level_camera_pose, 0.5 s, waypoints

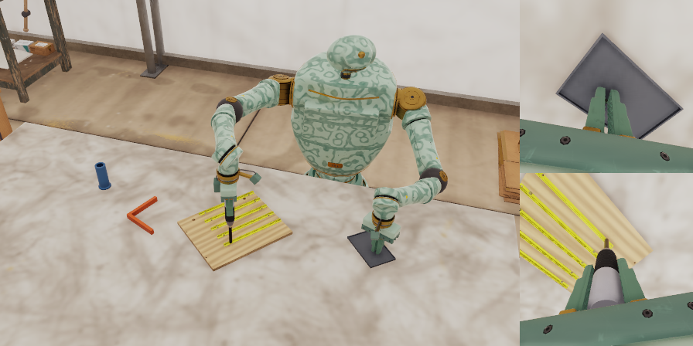R -94 1071 1195, 0 100 0, 4 0 -100, 30. L 383 1221 1164, 0 100 -1, -77 0 64, 6. Base. Camera 1240, 0 61 79, 100 0 0
R477768549500600500504500400030 L596805541500600499423500564006 B500500500

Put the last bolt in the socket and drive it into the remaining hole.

R477769549500600500504500400021 L596806541500600499423501564021
